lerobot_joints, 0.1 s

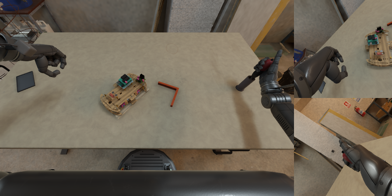R joints 8 59 -10 74 44 23 109, 562 -543 197, 81 57 16, 56 -82 8, 0, tips 66 95 79, 21 37 79, 5 33 68, -11 30 64, -31 58 81. L joints 39 72 -13 126 73 -86 29, 411 331 258, 0 0 -100, -98 18 0, 4, tips 18 -33 107, 19 -60 107, 6 -44 74, -10 -41 66, -21 -39 60. Torso joints 268. Base. Head 0 55. Camera 92 -1 582, 52 0 -85, 0 -100 0
{"right_j1.pos": 8.1, "right_j2.pos": 58.8, "right_j3.pos": -9.7, "right_j4.pos": 73.6, "right_j5.pos": 44.2, "right_j6.pos": 23.2, "right_j7.pos": 108.6, "right_grip.pos": 0, "right_thumb_x.pos": 65.7, "right_thumb_y.pos": 95.3, "right_thumb_z.pos": 79.2, "right_index_x.pos": 21.4, "right_index_y.pos": 37.2, "right_index_z.pos": 79.4, "right_middle_x.pos": 5.1, "right_middle_y.pos": 33.0, "right_middle_z.pos": 67.7, "right_ring_x.pos": -11.3, "right_ring_y.pos": 30.4, "right_ring_z.pos": 64.2, "right_little_x.pos": -30.8, "right_little_y.pos": 58.3, "right_little_z.pos": 81.4, "left_j1.pos": 38.9, "left_j2.pos": 72.4, "left_j3.pos": -12.7, "left_j4.pos": 125.6, "left_j5.pos": 72.6, "left_j6.pos": -85.8, "left_j7.pos": 29.1, "left_grip.pos": 4, "left_thumb_x.pos": 17.7, "left_thumb_y.pos": -32.8, "left_thumb_z.pos": 106.6, "left_index_x.pos": 18.7, "left_index_y.pos": -60.4, "left_index_z.pos": 107.4, "left_middle_x.pos": 5.8, "left_middle_y.pos": -43.7, "left_middle_z.pos": 74.2, "left_ring_x.pos": -9.6, "left_ring_y.pos": -40.7, "left_ring_z.pos": 66.3, "left_little_x.pos": -21.4, "left_little_y.pos": -38.7, "left_little_z.pos": 59.9, "t1.pos": 267.5, "forward.pos": 0.0, "left.pos": 0.0, "turn_left.pos": 0.0, "pan.pos": 0.1, "tilt.pos": 54.9}

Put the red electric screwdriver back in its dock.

{"right_j1.pos": 8.1, "right_j2.pos": 58.7, "right_j3.pos": -10.1, "right_j4.pos": 73.1, "right_j5.pos": 43.9, "right_j6.pos": 23.7, "right_j7.pos": 108.7, "right_grip.pos": 0, "right_thumb_x.pos": 64.0, "right_thumb_y.pos": 96.0, "right_thumb_z.pos": 79.6, "right_index_x.pos": 21.5, "right_index_y.pos": 37.6, "right_index_z.pos": 76.5, "right_middle_x.pos": 5.1, "right_middle_y.pos": 33.7, "right_middle_z.pos": 65.9, "right_ring_x.pos": -11.4, "right_ring_y.pos": 31.4, "right_ring_z.pos": 61.5, "right_little_x.pos": -30.8, "right_little_y.pos": 59.0, "right_little_z.pos": 82.1, "left_j1.pos": 38.8, "left_j2.pos": 72.5, "left_j3.pos": -12.6, "left_j4.pos": 125.6, "left_j5.pos": 72.7, "left_j6.pos": -85.8, "left_j7.pos": 29.1, "left_grip.pos": 4, "left_thumb_x.pos": 17.7, "left_thumb_y.pos": -32.6, "left_thumb_z.pos": 106.6, "left_index_x.pos": 18.6, "left_index_y.pos": -60.5, "left_index_z.pos": 107.4, "left_middle_x.pos": 5.8, "left_middle_y.pos": -43.7, "left_middle_z.pos": 74.3, "left_ring_x.pos": -9.6, "left_ring_y.pos": -40.6, "left_ring_z.pos": 65.5, "left_little_x.pos": -21.3, "left_little_y.pos": -38.7, "left_little_z.pos": 59.9, "t1.pos": 267.6, "forward.pos": 0.0, "left.pos": 0.0, "turn_left.pos": 0.0, "pan.pos": 0.0, "tilt.pos": 54.9}
